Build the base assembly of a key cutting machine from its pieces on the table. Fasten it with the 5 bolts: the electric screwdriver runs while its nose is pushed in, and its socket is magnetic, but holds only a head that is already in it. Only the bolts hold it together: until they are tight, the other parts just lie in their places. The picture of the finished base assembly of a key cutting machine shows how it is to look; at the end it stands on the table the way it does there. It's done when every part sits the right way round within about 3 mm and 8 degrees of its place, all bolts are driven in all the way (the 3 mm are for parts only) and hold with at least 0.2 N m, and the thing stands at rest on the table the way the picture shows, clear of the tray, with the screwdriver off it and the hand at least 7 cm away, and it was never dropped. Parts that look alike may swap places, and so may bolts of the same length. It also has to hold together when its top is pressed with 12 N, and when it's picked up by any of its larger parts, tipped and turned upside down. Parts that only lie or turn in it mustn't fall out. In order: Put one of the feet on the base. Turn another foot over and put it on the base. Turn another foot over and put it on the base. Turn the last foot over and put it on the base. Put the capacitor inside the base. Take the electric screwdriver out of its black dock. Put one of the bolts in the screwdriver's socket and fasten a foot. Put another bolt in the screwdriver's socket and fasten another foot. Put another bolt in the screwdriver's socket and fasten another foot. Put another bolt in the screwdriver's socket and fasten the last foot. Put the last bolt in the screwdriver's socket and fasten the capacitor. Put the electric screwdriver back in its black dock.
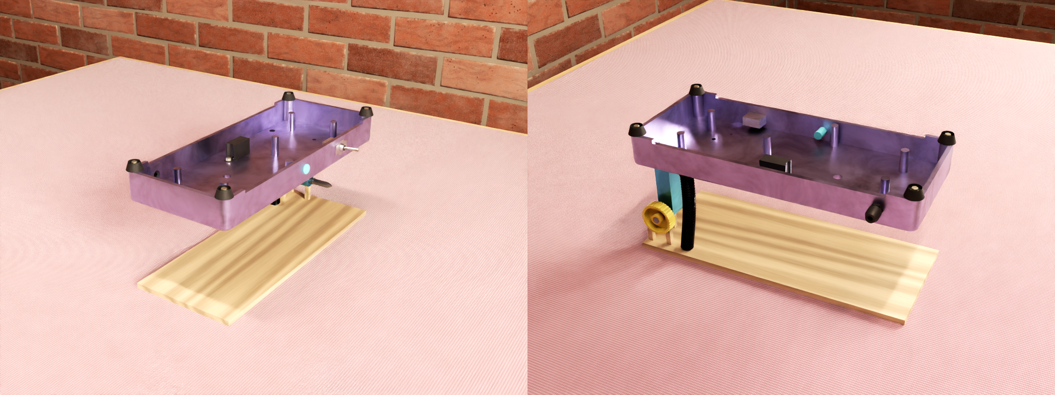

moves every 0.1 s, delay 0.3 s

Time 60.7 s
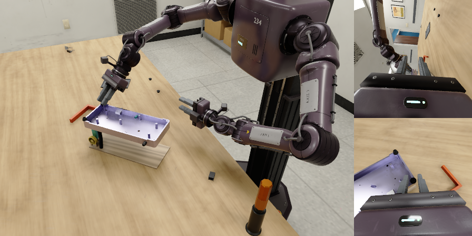C537 R424657485445571456437500578024e498602583 L505657485427500569500600500030e589620381

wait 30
R503494502
R505489504
R508486511500501499500
R510487519501502497505
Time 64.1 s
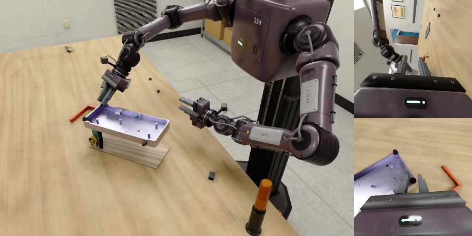C537 R424657485445571456437500578024e498602584 L505657485427500569500600500030e589620381

R513495530502504495500
R516505540503506493500
R517512545504507491500
R515513546504507491500
